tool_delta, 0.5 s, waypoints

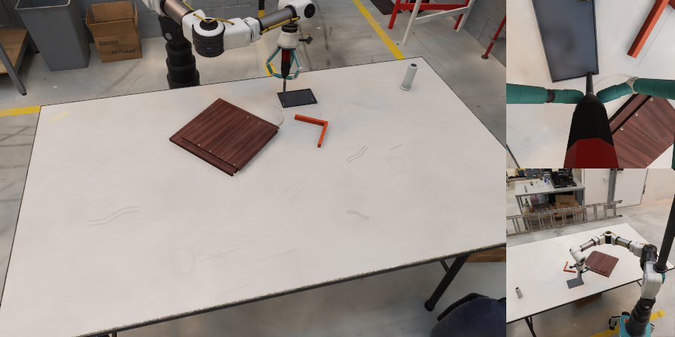R 134 930 1258, -3 96 -28, -39 -27 -88, 18, tips 0 -15 166, 13 7 166, -14 7 166. Base. Camera 1783, 1 76 66, 100 -1 0

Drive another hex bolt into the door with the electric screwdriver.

R484466504464527555485t500513492i487491492m514489490 B500500500
